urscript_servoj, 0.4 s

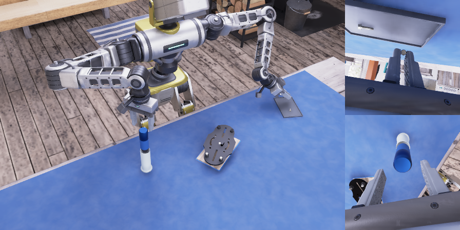R joints 116 68 -101 119 -74 97 107, 361 -277 1013, 0 0 -100, -82 -57 0, 58. L joints 64 90 -108 123 12 -77 -54, 322 520 803, 37 68 -64, -88 48 0, 8. Torso joints 371. Base. Camera 1171 -601 1854, -65 36 -68, 48 88 0
servoj([2.0332, 1.1818, -1.7567, 2.0846, -1.2996, 1.6944, 1.8677]) # right
rq_move(120) # right
servoj([1.1127, 1.5702, -1.8823, 2.1519, 0.2051, -1.3492, -0.9405]) # left
rq_move(236) # left
set_torso([0.371])
set_base([0.000, 0.000, 0.0000])

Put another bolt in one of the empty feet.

servoj([1.2499, 1.6264, -1.6776, 2.2754, 0.7891, -1.3209, -1.3388]) # left
rq_move(255) # left
set_base([0.000, 0.000, 0.0003])
